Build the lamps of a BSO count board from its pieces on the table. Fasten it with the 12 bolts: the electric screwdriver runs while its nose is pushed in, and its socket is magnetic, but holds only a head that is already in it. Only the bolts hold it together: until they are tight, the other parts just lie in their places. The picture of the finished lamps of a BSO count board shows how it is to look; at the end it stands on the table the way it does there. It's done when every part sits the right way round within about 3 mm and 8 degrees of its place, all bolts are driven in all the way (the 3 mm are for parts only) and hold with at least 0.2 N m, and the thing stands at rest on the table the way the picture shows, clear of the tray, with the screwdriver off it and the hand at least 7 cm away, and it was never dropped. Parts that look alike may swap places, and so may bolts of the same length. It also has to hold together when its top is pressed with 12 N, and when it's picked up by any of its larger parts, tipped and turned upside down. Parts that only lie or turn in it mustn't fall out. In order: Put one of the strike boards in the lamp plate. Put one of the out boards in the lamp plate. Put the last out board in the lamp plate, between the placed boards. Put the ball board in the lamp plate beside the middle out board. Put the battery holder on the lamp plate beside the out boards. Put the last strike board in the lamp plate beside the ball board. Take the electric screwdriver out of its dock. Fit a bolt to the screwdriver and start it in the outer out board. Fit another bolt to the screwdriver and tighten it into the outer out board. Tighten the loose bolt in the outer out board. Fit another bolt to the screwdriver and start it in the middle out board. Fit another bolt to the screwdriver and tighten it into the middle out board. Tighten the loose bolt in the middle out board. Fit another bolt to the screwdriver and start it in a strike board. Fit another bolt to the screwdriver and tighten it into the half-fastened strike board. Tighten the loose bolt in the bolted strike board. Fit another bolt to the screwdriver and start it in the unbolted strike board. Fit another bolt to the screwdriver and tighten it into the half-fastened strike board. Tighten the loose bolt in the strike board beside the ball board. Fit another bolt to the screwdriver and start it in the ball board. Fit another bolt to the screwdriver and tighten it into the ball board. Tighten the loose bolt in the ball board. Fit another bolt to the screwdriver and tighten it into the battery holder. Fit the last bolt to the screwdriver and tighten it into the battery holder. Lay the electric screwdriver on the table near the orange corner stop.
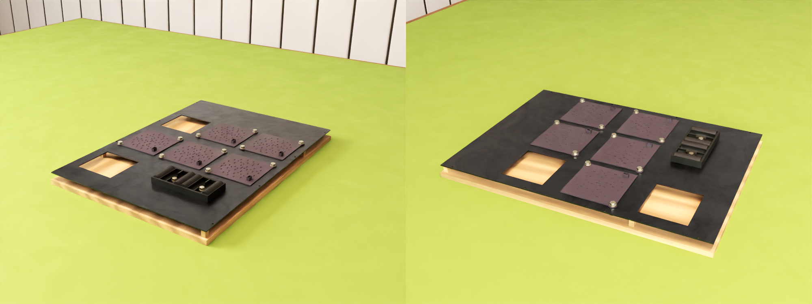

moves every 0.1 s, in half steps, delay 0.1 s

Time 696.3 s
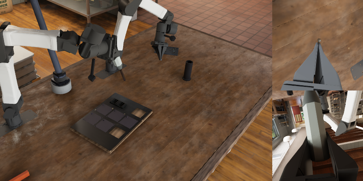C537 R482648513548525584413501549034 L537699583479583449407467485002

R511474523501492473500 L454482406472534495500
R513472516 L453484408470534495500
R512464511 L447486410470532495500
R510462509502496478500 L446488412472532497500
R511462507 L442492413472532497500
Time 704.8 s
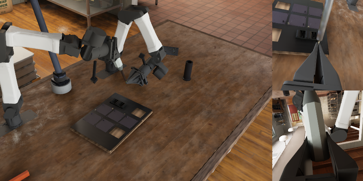C537 R482651515547524585412503548034 L495695526434536434426484565002

R505456503501496480500 L501486496508502485500
R505460505501496482500 L499484498508500485500
R505462503 L497482497507500489500
R508464502500498484500 L495482497506498491500
R507464504 L495484497
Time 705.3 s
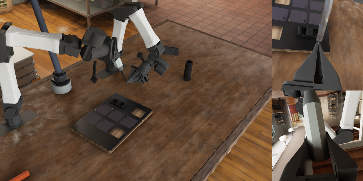C537 R482651515547524585412503548034 L495695527437548439426486566002

R505462503501498482500 L497486497500498498500
R505460503 L495488497
R505458503 L495492497498500501500
R505458503501496482500 L495492497498500501500
hold
hold
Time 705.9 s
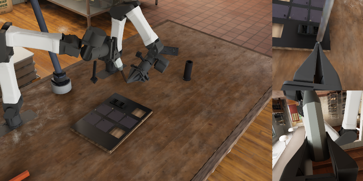C537 R482651515547524585412503548034 L495695527439551440425487565002

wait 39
L497492497498500501514
R505456503501496480500 L497492497498498501510
L499492496
R504454507 L501494496
L500496498
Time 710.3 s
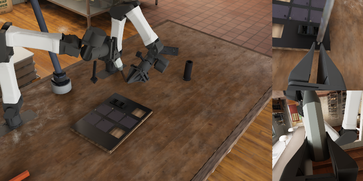C537 R482651515547525585412503548034 L495695527439551440425487565012

R505450505502496478500 L502496500500500500500
R505448503 L505498503
R502440500502496476500 L511496507
R499430498503496474500 L516494510
R496424491502500478500 L514494502502502499500
R494422484501508482500 L508494484502506499500
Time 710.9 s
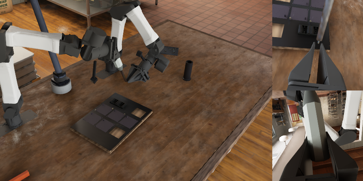C537 R482651514547525585412503548034 L496694528439551440425486565012

R494428474497518487500 L499498454502510499500
R496438468496526493500 L488502427500512498500
R497444462495532497500 L477508403499514498500
R500448459495536497500 L472512392496514499500
R500450459493538496500 L472518390498514501500
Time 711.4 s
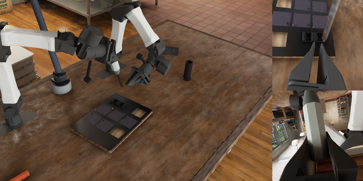C537 R480653508557535574422494563034 L495694516435553445430488570012

R500452461493540496500 L473522396497514503500
R497454462492540498500 L478522416497510505500
R499454463493538496500 L485518436497508505500
R501452463493538496500 L490512458
R504444462494540492500
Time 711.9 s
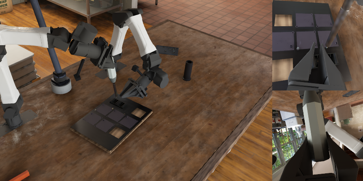C537 R478656498571549551446491584034 L490698499430551450437487577012

R506442460492540490500 L499502487
R506448460492540490500
R510454468493536486500
R517458475494532482500
R518462486495526480500
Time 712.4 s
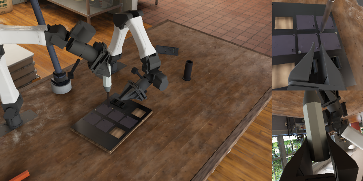C537 R476660489575561525473494596034 L490699498430551450437488577012

R518472492497520481500
R519474499499514481500
R520468501
R522458504
hold
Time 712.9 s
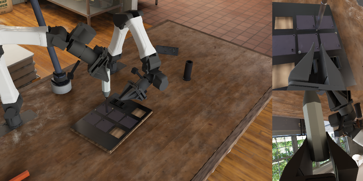C537 R476665487575564513485497599034 L490699498430551450437488577012

R524444504503502474500
hold
hold
hold
hold
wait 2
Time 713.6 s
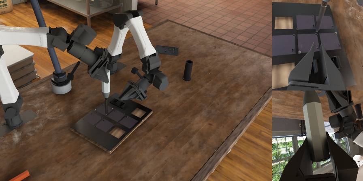C537 R476666487575564513485497599034 L490699498430551450437488577012

hold
hold
hold
hold
hold
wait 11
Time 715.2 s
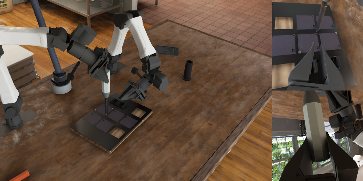C537 R476666487575564513485497599034 L490699498430551450437488577012

hold
hold
hold
hold
hold
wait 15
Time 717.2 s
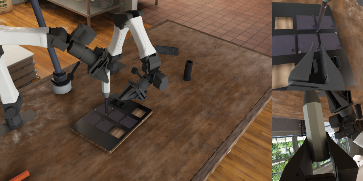C537 R476666487575564513485497599034 L490699498430551450437488577012

hold
hold
hold
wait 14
R526444503
R526448503502502476500
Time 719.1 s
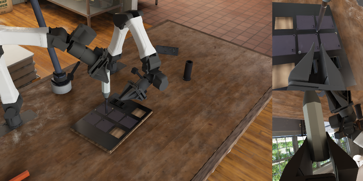C537 R476666487575564513485497599034 L490699498430551450437488577012

R526454503504502476500
R526458503
R528460505
R528460505
R528460503
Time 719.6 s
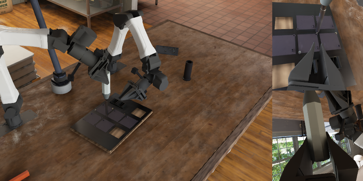C537 R476668488575564513486496599034 L490699498430551450437488577012

R528458503
R528456503
hold
R526454504
hold
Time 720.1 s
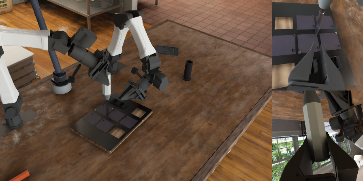C537 R476669488576564513486496599034 L490699498430551450437488577012

R526452503
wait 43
R526446503
R526450503502500478500
R526454503
R527456501
R526460503501500480500
R524462502
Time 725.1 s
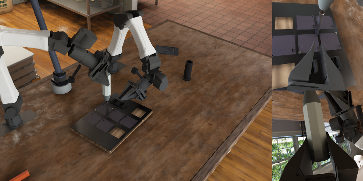C537 R476670488575564513486497599034 L490699498430551450437488577012

R523464500501500482500
R522466502
R520466501500500484500
R520466501
hold
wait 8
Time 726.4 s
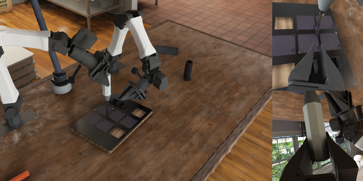C537 R476670488575564513486497599034 L490699498429551450437488577012

hold
hold
hold
hold
hold
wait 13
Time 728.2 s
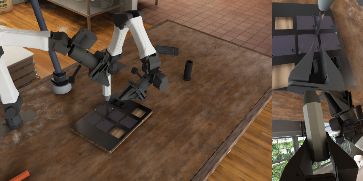C537 R476670488575564513486497599034 L490699498429551450437488577012

hold
hold
hold
hold
hold
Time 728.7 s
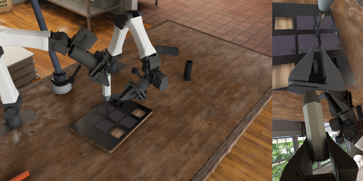C537 R476670488575564513486497599034 L490699498429551450437488577012

hold
hold
hold
hold
hold
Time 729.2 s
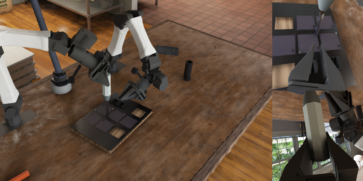C537 R476670488575564513486497599034 L490699498429551450437488577012

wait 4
R520468501
R515480500499502489500
R509496498497502495500
R494522499497502505500
R478550496496500517500
R462576494493500529500
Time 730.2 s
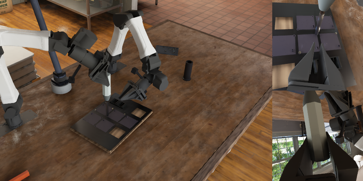C537 R476670488575565512486497599034 L490699498429551450437488577012

R446598492492500541500
R434612491492502547500
R426620491493502552500
R424620491492500554500
hold
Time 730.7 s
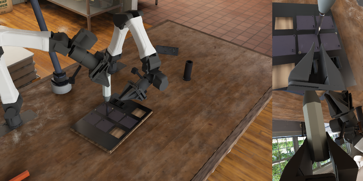C537 R476672488575565511486499599034 L490699498429551450437488577012

R424620491
hold
hold
hold
hold
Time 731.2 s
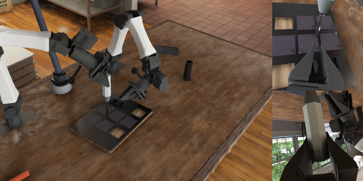C537 R476672488575565511486499599034 L490699498429551450437488577012

hold
R422618490
hold
hold
R424618491
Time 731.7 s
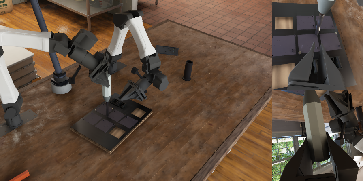C537 R476672488575565511486499599034 L490699498429551450437488577012

hold
hold
R422618490
hold
hold
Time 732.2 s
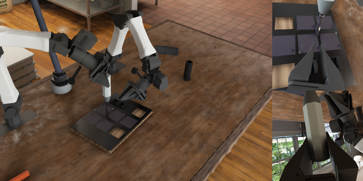C537 R476672487575565511486499599034 L490699498429551450437488577012

hold
hold
hold
hold
hold
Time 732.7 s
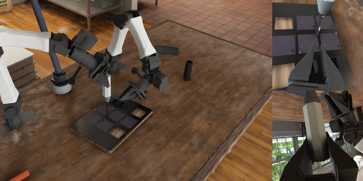C537 R476672487575565511486499599034 L490699498429551450437488577012

hold
hold
hold
hold
hold
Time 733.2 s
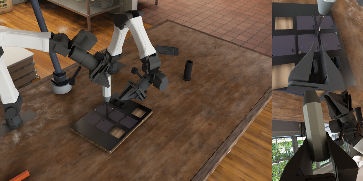C537 R476673488575565512485499599034 L490699498429551450437488577012

hold
hold
hold
hold
hold
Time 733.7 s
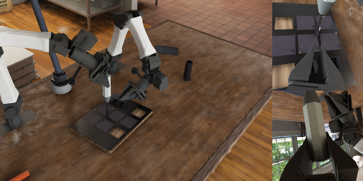C537 R476673488575565512485499599034 L490699498429551450437488577012

hold
hold
hold
hold
hold
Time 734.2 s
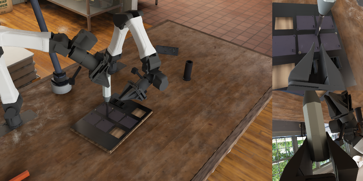C537 R476673488575565512485499599034 L490699498429551450437488577012

hold
hold
hold
hold
hold
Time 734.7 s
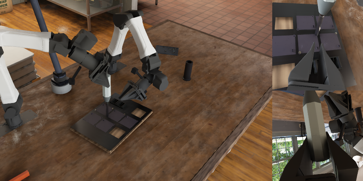C537 R476673488575565512485499599034 L490699498429551450437488577012

hold
hold
hold
hold
hold
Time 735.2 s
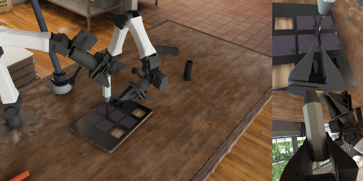C537 R476673488575565512485499599034 L490699498429551450437488577012

hold
hold
hold
hold
hold
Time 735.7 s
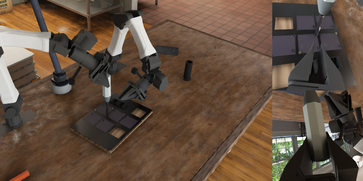C537 R476673488575565512485499599034 L490699498429551450437488577012

hold
hold
hold
hold
hold
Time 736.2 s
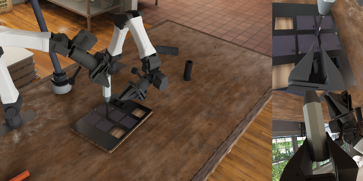C537 R476673488575565512485499599034 L490699498429551450437488577012

hold
hold
hold
hold
hold
